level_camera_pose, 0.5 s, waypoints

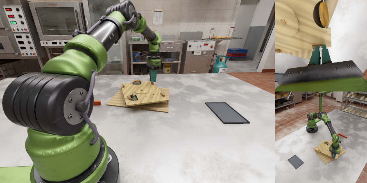R 87 256 710, 0 100 0, -27 0 96, 11. Camera 314, -1 43 90, 100 1 0
R522564428500600500473500596011

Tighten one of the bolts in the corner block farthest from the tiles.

R521564429501600500413501548011
